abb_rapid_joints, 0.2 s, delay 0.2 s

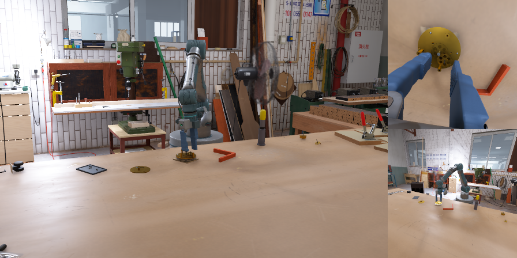R joints 31 24 107 9 49 -55, 484 -236 59, 6 10 -99, -32 94 7, 44. Torso joints 5. Base. Camera 2068 -943 534, -89 40 -22, 41 91 1
MoveAbsJ [30.6,24.1,107.4,9.3,48.7,-55.1], vmax, fine, tool0;
g_MoveTo 44.4;
Set_torso [5.2];
Set_base [0.0,0.0,0.0];

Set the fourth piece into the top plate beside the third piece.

MoveAbsJ [29.4,23.8,106.4,5.6,49.9,-22.4], vmax, fine, tool0;
g_MoveTo 30.7;
Set_base [0.0,0.2,0.0];
